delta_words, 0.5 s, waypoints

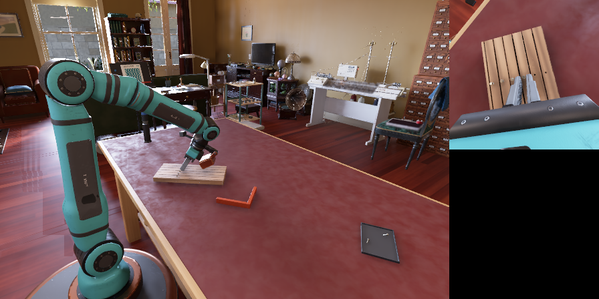R -192 538 1090, -53 84 7, 12 0 99, 11. Base. Camera 578, 0 38 92, 100 0 0

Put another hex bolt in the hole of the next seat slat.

R right 13 up 18 near 7 tipright 1 open 3 B500500500
